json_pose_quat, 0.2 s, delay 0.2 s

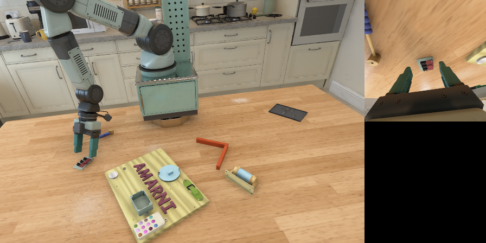R 241 -347 41, 40 -24 -88, 56 83 3, 69. Camera 945 -31 575, -84 8 -54, 13 99 -7
{"arm": {"position": [0.241, -0.347, 0.041], "rotation": [0.235, 0.287, 0.927, -0.057], "gripper": 0.069}}

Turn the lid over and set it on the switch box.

{"arm": {"position": [0.242, -0.346, 0.036], "rotation": [0.234, 0.287, 0.927, -0.057], "gripper": 0.061}}
